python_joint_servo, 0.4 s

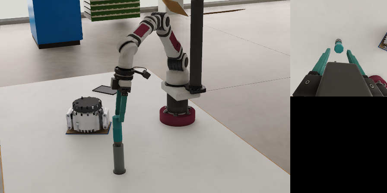R joints -44 38 67 -31 83 29, 385 338 989, 16 -1 -99, -10 -99 -1, 56. Camera 748 1583 1561, -32 -87 -36, -93 36 -2
arm.servo_j([-0.774, 0.658, 1.162, -0.538, 1.441, 0.498])
arm.gripper.move(0.056)

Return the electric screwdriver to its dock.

arm.servo_j([-0.779, 0.651, 1.129, -0.559, 1.499, 0.477])
